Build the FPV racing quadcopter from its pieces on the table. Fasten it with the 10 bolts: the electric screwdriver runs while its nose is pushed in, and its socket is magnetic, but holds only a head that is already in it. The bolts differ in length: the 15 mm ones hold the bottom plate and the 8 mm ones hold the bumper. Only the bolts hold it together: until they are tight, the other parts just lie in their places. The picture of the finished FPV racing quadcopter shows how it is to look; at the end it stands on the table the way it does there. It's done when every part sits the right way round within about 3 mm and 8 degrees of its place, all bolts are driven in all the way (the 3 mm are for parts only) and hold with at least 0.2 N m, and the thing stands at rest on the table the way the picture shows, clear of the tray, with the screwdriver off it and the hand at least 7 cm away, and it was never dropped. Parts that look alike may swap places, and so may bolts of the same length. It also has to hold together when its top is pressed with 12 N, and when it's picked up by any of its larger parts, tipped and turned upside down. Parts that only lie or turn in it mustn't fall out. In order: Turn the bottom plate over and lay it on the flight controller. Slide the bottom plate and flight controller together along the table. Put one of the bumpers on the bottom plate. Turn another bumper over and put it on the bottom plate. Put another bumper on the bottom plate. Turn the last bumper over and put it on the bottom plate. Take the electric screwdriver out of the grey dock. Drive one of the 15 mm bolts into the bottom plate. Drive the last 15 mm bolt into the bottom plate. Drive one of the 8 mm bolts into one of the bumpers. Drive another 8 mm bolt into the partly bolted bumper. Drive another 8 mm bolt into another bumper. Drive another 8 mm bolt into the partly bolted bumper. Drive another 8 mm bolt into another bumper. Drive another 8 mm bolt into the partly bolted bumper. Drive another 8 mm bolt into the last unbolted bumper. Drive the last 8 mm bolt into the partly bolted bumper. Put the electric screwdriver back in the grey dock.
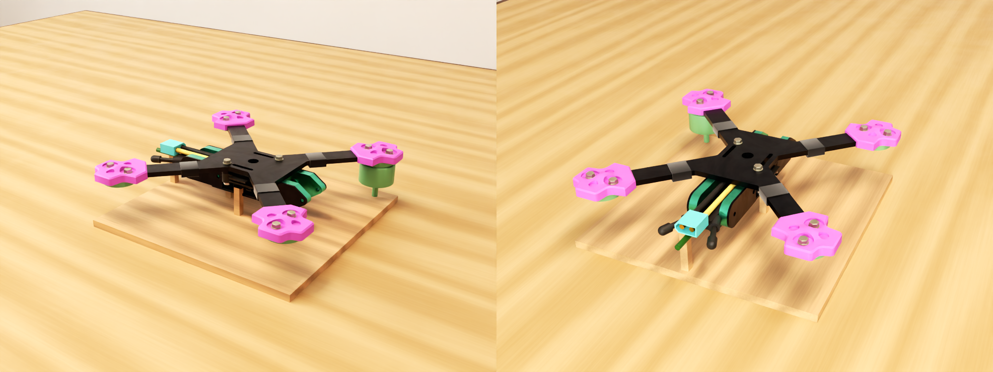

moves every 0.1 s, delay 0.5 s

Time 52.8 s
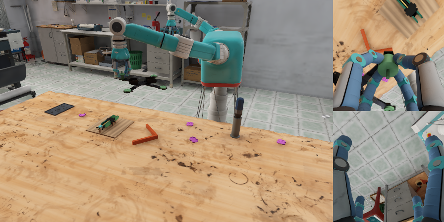C526 R502578772501600500478500403126t500427623i572500623m500572623r428500623e563555789 L441584514500600500412500547023t500518622i518500622m500482622r482500622e506553525

R504498501 Li463502470m502536470r535502473 B529502492
L502497501i463502470m502536470r535502473 B520502492
L502497501500501500500i463502470m502536470r535502474 B511502491
R503498500 Li463502470m502536470r535502474
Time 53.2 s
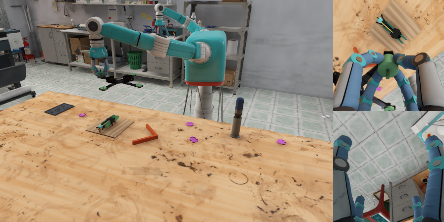C526 R481578778501600500477500403126t500427623i572500623m500572623r428500623e542555795 L417584521500600500412500548023t500518622i518500622m500482622r482500622e482553532

R502498500 L503498499i463502470m502536470r535502474
R499498498 L505498496500499500500i463502470m502536470r535502474
R495499497500499500500 L506499495i463502470m502536470r535502474
R496499498 L505499496500499500500i463502470m502536470r535502474
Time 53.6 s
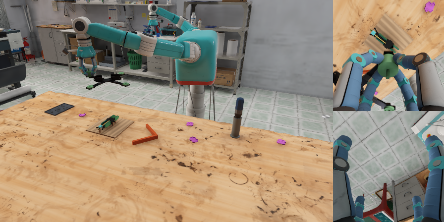C526 R471578781501600500477500403126t500427623i572500623m500572623r428500623e534555797 L406584524500600500412500548023t500518622i518500622m500482622r482500622e474553534

R499499499 L504498497t500474484i463502470m502536470r535502474
R501498499 Li463502470m502536470r535502474
L502498499i463502470m502536470r535502474
Li463502469m502536470r535502473
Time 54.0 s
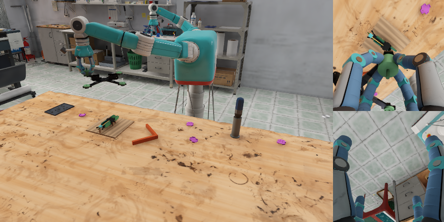C526 R471577782501600500475500403126t500427623i572500623m500572623r428500623e534555797 L404584525500600500413500549023t500518622i518500622m500482622r482500622e472553534

R500498500 Li463502469m502536470r535502473
R501499500 L501498500i463502469m502536470r535502473 B500500500
Li463502469m502536470r535502473
R501498499 L502498499i463502469m502536470r535502474 B501500503
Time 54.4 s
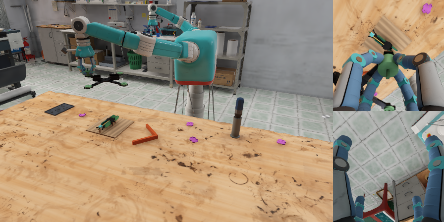C526 R470577781501600500476500403126t500427623i572500623m500572623r428500623e533555796 L405584524500600500413500549023t500518622i518500622m500482622r482500622e473553533

R498498498500499500500 L505498496500499500500i463502469m502536470r535502474 B502500509
R492498494500498500500 L509498490500498500500i463502469m502536470r535502473 B504500518
R488498490500497500500 L515497484500497500500i463502469m502536470r535502473 B506501526
R487498488500497500500 L517498482500497500500i463502469m502536470r535502474 B508502532
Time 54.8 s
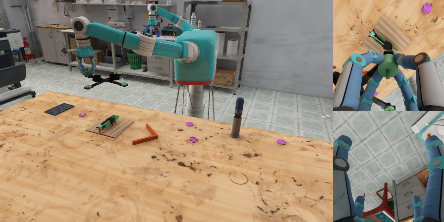C526 R470578781501600500476500403126t500427623i572500623m500572623r428500623e533555796 L405584524500600500413500549023t500518622i518500622m500482622r482500622e473553533

R488499489500497500500 L515499485500497499500i463502469m502536470r535502474 B509503536
R489499490500497500500 L513498487500497499500i463502469m502536470r534502474 B511504540
R491499491500498500500 L513498488i463502469m502536470r534502474 B513505546
R491499489500498500500 L513498487500498500500i463502469m502536470r534502474 B515507550
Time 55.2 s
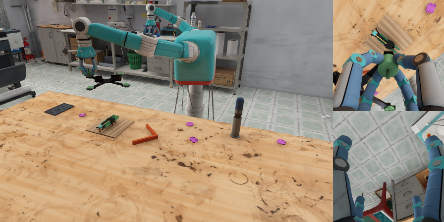C526 R462577777501600500481500402126t500427623i572500623m500572623r428500623e521555795 L411584517500600500410499544023t500518622i518500622m500482622r482500622e481553528

R493498488500498501500 L511499489500498500500i463502469m502536470r534502474 B516509552
R495498490500498501500 L510498491500498500500i463502469m502536470r534502474 B517511554
R498499492 L507498494i463502469m502536470r534502474 B519513554
R499499493 L504498494i463502469m502536470r534502474 B521515554
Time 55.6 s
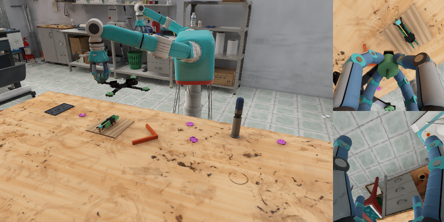C526 R439578762501600500499500400126t500427623i572500623m500572623r428500623e492556788 L433584496500600500404500528023t500518622i518500622m500482622r482500622e501552519

R499499494 L503499495500499499500i463502469m502536470r534502474 B522517557
R499499493500499500500 L506498495i463502469m502536470r534502474 B523519560
R501498492 L509497495i463502469m502536470r534502474 B524521560
R501498492 L507498495i463502469m502536470r534502474 B524523561
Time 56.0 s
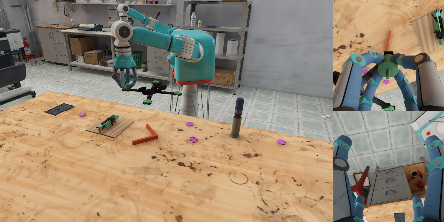C526 R410578734501600500522500403126t500427623i572500623m500572623r428500623e456556772 L467584474499600500400499504022t500518622i518500622m500482622r483500622e527552513

R501498493500499500500 L506499496500499499500i463502469m502536470r534503474 B524525563
R502498493 L507498496i463502469m502536470r534503474 B525528563
R503499494 L505498495i463502469m502536470r534503474 B524530562
R504499496 L502499496i463502469m502536470r534503474 B523532561
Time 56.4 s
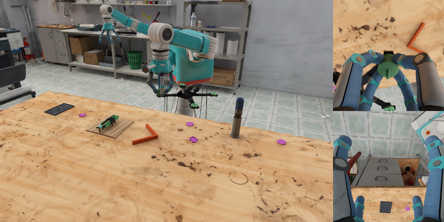C526 R389578703501600500542500409126t500427623i572500623m500572623r428500623e429556754 L499584462500600500401500483022t500518622i518500622m500482622r483500622e545552513

R505498499 L502498497i463502469m502536470r534503474 B522535558
R504498501500501500500 L499498495500501500500i463502469m502536470r534503474 B521537555
R503499502 L496498494i463502469m502536470r534503474 B519539553
R503499503500502500500 L496498494500501499500i463502469m502536471r534503475 B518541549
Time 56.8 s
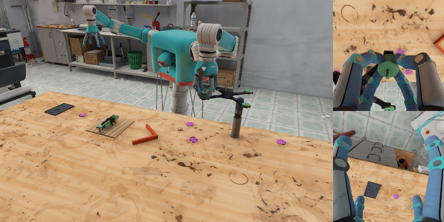C526 R373577662501600500564500423126t500427623i572500623m500572623r428500623e398556721 L540584456500600500409500459022t500518622i518500622m500482622r483500622e569552518

R503498505 L496498494500502499500i463502469m502536471r534503475 B517544544
R502498506500502500500 L493498492500502499500i463502469m502536471r534503475 B515546539
R502499507500502500500 L491498491500502500500i463502468m502536470r534503474 B513548534
R501498510500502500500 L491498491500502500500i463502469m502536471r533503475 B511550528
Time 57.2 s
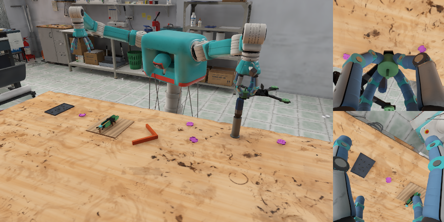C526 R367577620501600501580500440126t500427623i572500623m500572623r428500623e375556684 L577584458499600500421500439022t500518622i518500622m500482622r483500622e587553526

R499498511500503500500 L488498489500503500500i463502469m502536471r533503475 B509552521
R498499512500503500500 L487498488500503499500i463502469m502536471r533503475 B507553515
R498499512500503500500 L481497486500506498500i463502469m502536471r533503475 B505554508
R497498513500503500500 L450492474500521493500i463502469m502536471r533503475 B503556501
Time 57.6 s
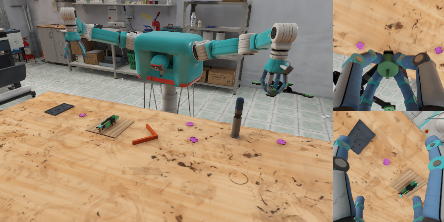C526 R369578585500600501590500456126t500427623i572500623m500572623r428500623e361556646 L607584466500600500434500425022t500518622i518500622m500482622r483500622e598553535

R496498515500503500500 L417488464500534489500t501473483i463502468m502536470r533503475 B501557494
R494499516500503500500 L435497479503524493500t501473483i463502468m502536470r533503475 B499558487
R495499515499503500500 L469500494502509498500i463502468m502536470r533503475
R501496507499501500500 L519487504496494501500t501474484i463503469m502536470r533503475
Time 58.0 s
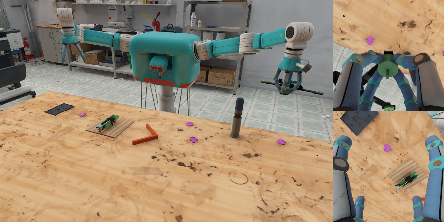C526 R372578569500600501593500463126t500427623i572500623m500572623r428500623e357555632 L618584469500600500440500420022t500518622i518500622m500482622r483500622e598552536

R509498486500496500500 L562496518498480505500t501474484i463503469m502536470r533503475
R511498477501495500500 L587511532501469509500t501474484i463503469m502536470r533503475
R506499489 L536509514501487504500i463503468m502536470r533503475
R493499511500502500500 L432488472500526492500i463503469m502536471r533503476
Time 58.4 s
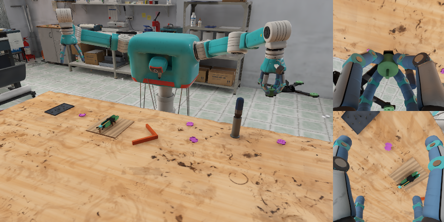C526 R369578572500600502591501459126t500427623i572500623m500572623r428500623e355555635 L593583456509600500417508445022t500518622i518500622m500482622r483500622e579550526

R485500521499505500500 L411491470503530491500i463503469m502536470r533503475
R490500513 L454501491504513496500t501473483i463503469m502536470r533503475e477499492
R507496497500499500500 L514506507502498501500t501474484i463503469m503536471r533503476
R516494484500495500500 L590501528498470509500t501474484i463503469m503536471r533503476
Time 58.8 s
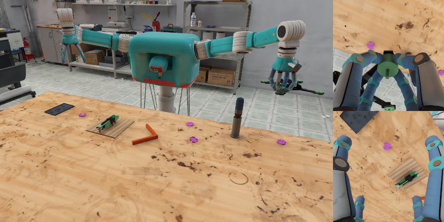C526 R374578566500600501593500464126t500427623i572500623m500572623r428500623e356556628 L617584467503600500435502424022t500518622i518500622m500482622r483500622e593551533

R496500507500502500500 L488497496500503499500t501474484i463503469m503536471r533503476 B500501491
R487500524500506501500 L430497476501522494500t501474484i463503469m503536471r533503476e425498478
R481503521500505499500 L429493481501517494500t500472481i464500472m500536472r534500472e463499489
R497499509500502499500 L491495502500502499500
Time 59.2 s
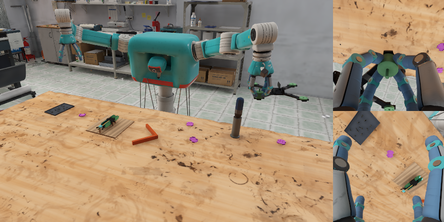C526 R368578577500600501590500456126t500427623i572500623m500572623r428500623e355555638 L588584456510600501416509447022t500518622i518500622m500482622r483500622e580550526

R516490496499498502500 L526498507500498501500r534500473e505499501
R508498486500497501500 L521500506501497500500e513500503
R497505487501498499500 L504499503501498499500
R502499495 L506499504
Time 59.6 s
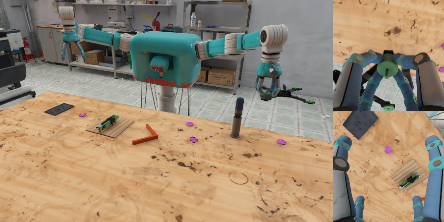C526 R365579579500600502589500454126t500427623i572500623m500572623r428500623e355555645 L583584453510599501415509448022t500518623i518500622m500482622r484500622e568550522

R505494502 L506497505
L499496503
R497500501 L495498499
R500499501
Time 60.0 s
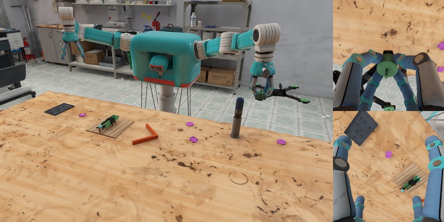C526 R368577579499600501589501454126t500427623i572500623m500572623r428500623e355554643 L586584455509600501415508448022t500518622i518500622m500482622r484500621e573550523

L500498501
R500498504
L498498501500501499500
Le497501499
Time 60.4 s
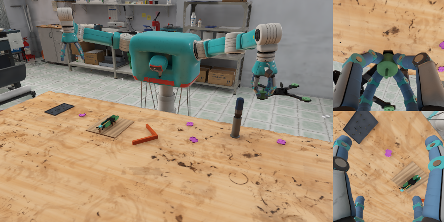C526 R369577577500600501590501456126t500427623i572500623m500572623r428500623e355554641 L589584456509600501416508447022t500518622i518500622m500482622r484500621e577550524

hold
L500496501
hold
hold
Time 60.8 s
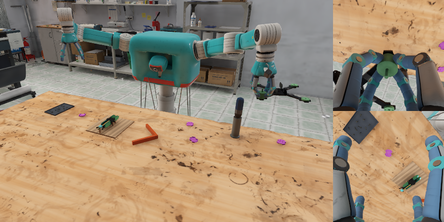C526 R368577578500600501590501456126t500427623i572500623m500572623r428500623e355554641 L588584456509600501416509447022t500518622i518500622m500482622r484500621e576550524

hold
L500498502
hold
hold
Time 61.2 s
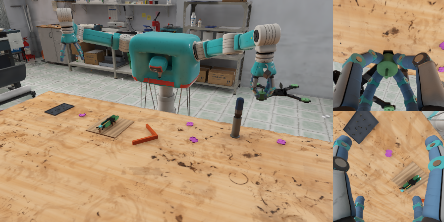C526 R368578577500600501590501456126t500427623i572500623m500572623r428500623e355555641 L588584455510600501415509447022t500518622i518500622m500482622r484500621e574550524

Li464500471
R501498501 L500497501r533500474
R506499497498497497500e500497501 L500494502
R514500492496494494500e501494501 L498491503501501501500e495496500
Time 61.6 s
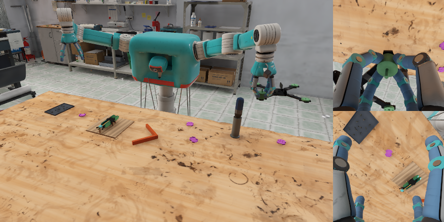C526 R368578577500600501590501456126t500427623i572500623m500572623r428500623e355555641 L588584455510600501415509447022t500518622i518500622m500482622r484500621e575550524

R526502485493489489500e502494499 L491489507502504504500e502497502
R535505478490485485500 L482490512504508508500
R540506472488483483500 L473491520505512512500
R543507470486482482500 L464493526506515516500m501536471
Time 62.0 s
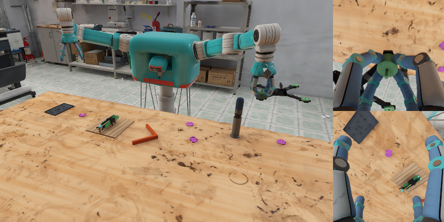C526 R369578577500600501590500456126t500427623i572500623m500572623r428500623e355555641 L588584455510600501415509447022t500518622i518500622m500482622r484500621e575550524

R544508471484482482500 L461495529506516518500
R544508472483483483500 L460495529506517519500m501536471e522502510
R545508472481484484500 L459496528505517520500m501536471
R546509473480484485500 L459496528504516521500m501536471
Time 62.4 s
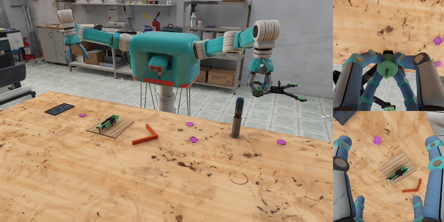C526 R381580569519598491594479474126t500427623i572500623m500572623r428500623e356556638 L582580459501600505411503455022t500518622i518500622m500482622r484500621e581549526

R546509473479485485500 L460497527502515521500m501536471
R545509472478487485500 L459497526501515522500m501536471
R546509472477488486500 L458496527500515522500m501536471
R546509472476489487500 L458495528499514523500m501536471
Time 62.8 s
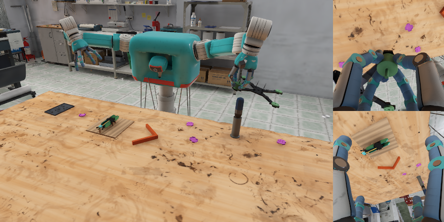C526 R401584555547586478588453507126t500427623i572500623m500572623r428500623e356566630 L565579470478596515404481478022t500518622i518500622m500482622r484500621e591551530

R545507472475491487500 L458495529498514523500m501536471r533500475e512509506
R543507472475492487500 L459496529497513523500m501536471
R543507473474493488500 L459496528496511524500m501536471
R544508474474495488500 L459497527496510524500m501536471
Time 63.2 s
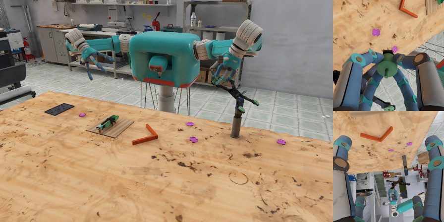C526 R419587544567567469574444537126t500427623i572500623m500572623r428500623e359576624 L549578480456587524410456496022t500518622i518500622m500482622r484500621e596555532

R543507474475497488500 L459497527495510525500m501536471
R539507475476498490500 L458498527494509525500m501536471r532500475
R530506481481499493500 L458496527493507525500i463500471m501536471
R521504488488500495500 L459495528493506525500m501536471
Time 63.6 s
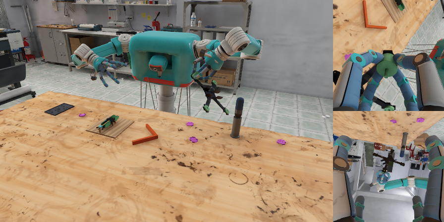C526 R439591531583539461555450567126t500427623i572500623m500572623r428500623e367594615 L530577493436570532431430515022t500518622i518500622m500482622r484500621e601559534

R510501495494500497500 L459495529492505525500m501536471
L458496529492504524500m501536471e488530493
L459497528492503523500m501536471
L463498526493502522500m501536471
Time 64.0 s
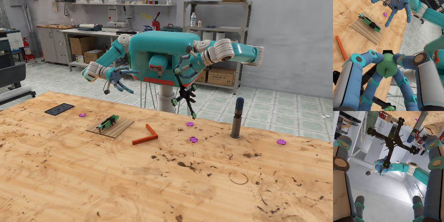C526 R459595519590506457543473586126t500427623i572500623m500572623r428500623e388615605 L509576506419544539467411531022t500518622i518500622m500482622r484500621e603569534

L473497519495501517500m501536471r532500476
L482498512496500511500m501536471
L491497506498500506500m501536471
Lm501536471
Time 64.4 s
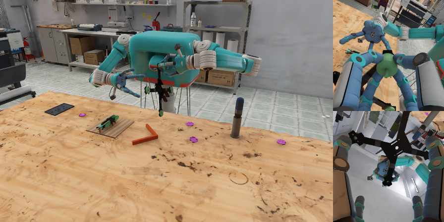C526 R463596516590499457541478588126t500427623i572500623m500572623r428500623e392617604 L493574516411520541499409542022t500518622i518500622m500482622r485500621e600579532

L501498501m502536471
L501499501499500500500m502536471
Lm502536471
Lm502536471
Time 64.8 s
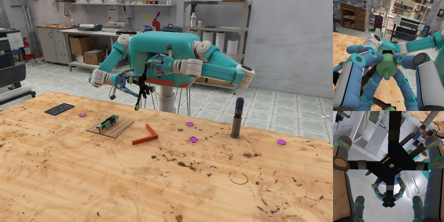C526 R462595516590499457542478588126t500427623i572500623m500572623r428500623e391617604 L480574524409501542523416549022t500518622i518500622m500482622r484500621e592592530

Lm502536471
Lm502536471
Li463500470m502536471
Lm502536471
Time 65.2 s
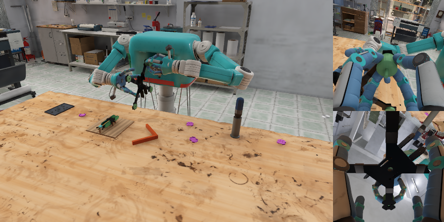C526 R462595516590499457542478588126t500427623i572500623m500572623r428500623e391617604 L480573524409500542523416550022t500518622i518500622m500482622r484500621e592592530

Lm502536471
Lm502536471
Lm502536471
Lm502536471
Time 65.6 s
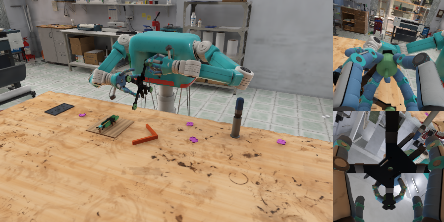C526 R462595516590499457542478588126t500427623i572500623m500572623r428500623e391617604 L480574524409500542523416550022t500518622i518500622m500482622r484500621e592592530

Lm502536471
Lm502536471
Lm502536471
R501498501t500505500i495500500m500495500r505500500 Lm502536471
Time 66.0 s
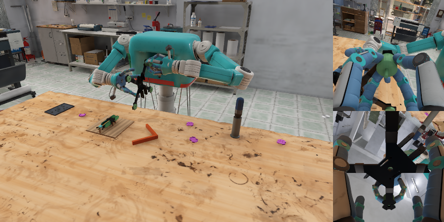C526 R462596516590499457542478588126t500427623i572500623m500572623r428500623e391617604 L480574524409500542523416550022t500518622i518500622m500482622r484500621e592592530

R504499501501501500500t500512500i488500500m500488500r512500500 Lm502536471
R506499500501502500500t500509503i487500504m500487504r513500504 Lt501473482m502536471
R508499499501503501500t500521503i469500503m500469503r531500503 Lt501473482m502536471
R510499498501503501500t500532500i452500496m500452496r548500496 Lt501473482m502536471
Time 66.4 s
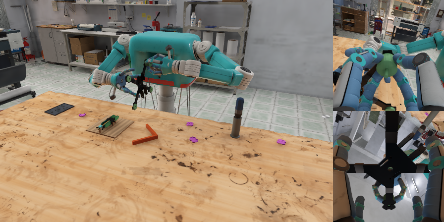C526 R462595516590499457542478588126t500427623i572500623m500572623r428500623e391617604 L480574524409500542523416550022t500518622i518500622m500482622r484500621e592592530

R509499498t500532497i453500491m500453491r547500491 Lt501473482m502536471
R508499498501500500500t500525494i464500486m500464486r536500486 Lt501473482m503536471r532500477
R506500498t500481498i530500500m500531500r471500498 Lm503536472
R504502499t500469500i546500504m500546504r455500497 L500495502499500502500t501473482m503536472
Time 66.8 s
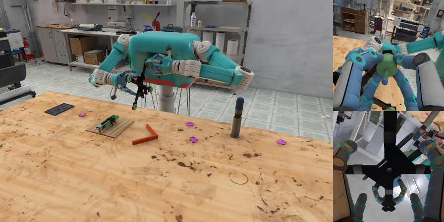C526 R464596516590500456543477587113t500437624i563500624m500563624r437500624e391617604 L480574524409500542523416550022t500518622i518500622m500482622r484500621e592592530

Rt500470500r449500494 Lm503536472
Rr467500493 Lt501472481m503535472
Rr495500499 Lm503536472
Rr509500503 Lm503536472r531500477
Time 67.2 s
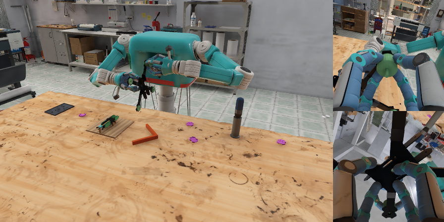C526 R467595515589501454545476586026t500472623i512500618m500512617r476500622e392616603 L480574524409501542522416549022t500518622i518500622m500482621r484500621e592592530

Rr512500504 Lt501472481m503536472
Lt501472481m503536472
Lt501472481m503536472
Lt501472481m503536472
